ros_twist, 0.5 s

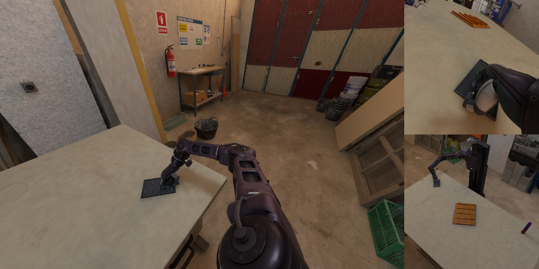R 452 -318 5, -27 17 -95, 58 82 -2, 6, tips 15 26 90, 15 52 92, 5 37 62, -8 34 56, -18 33 50. Base. Head -54 33. Camera 103 -76 553, 49 -68 -54, -81 -58 0

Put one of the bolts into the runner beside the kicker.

twist: {linear: {x: 0.000, y: 0.000, z: -0.006}, angular: {x: 0.00, y: 0.00, z: 0.00}}
gripper: {position: 0.003}
thumb: {thumb_x: 0.000, thumb_y: 0.005, thumb_z: -0.002}
index: {index_x: 0.001, index_y: -0.006, index_z: -0.003}
middle: {middle_x: 0.000, middle_y: 0.000, middle_z: 0.000}
ring: {ring_x: 0.000, ring_y: 0.000, ring_z: -0.002}
little: {little_x: 0.000, little_y: 0.000, little_z: 0.000}
cmd_vel: {linear: {x: 0.000, y: 0.000}, angular: {z: 0.000}}
head: {pan: 0.00, tilt: 0.00}
